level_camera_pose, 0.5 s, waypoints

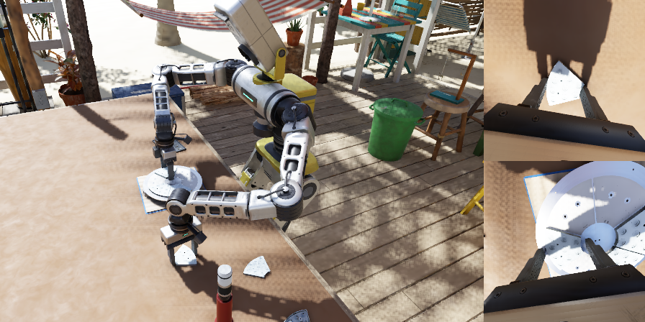R -257 830 1158, -1 100 0, 46 1 -89, 78. L -144 860 765, 1 100 0, -83 0 -55, 62. Base. Camera 873, 2 55 83, 100 -4 0
R436707540499600500546501411078 L464715441501600500417500445062 B500500500

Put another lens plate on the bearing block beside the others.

R435705541499600500546501411078 L464710445501600500415500447052
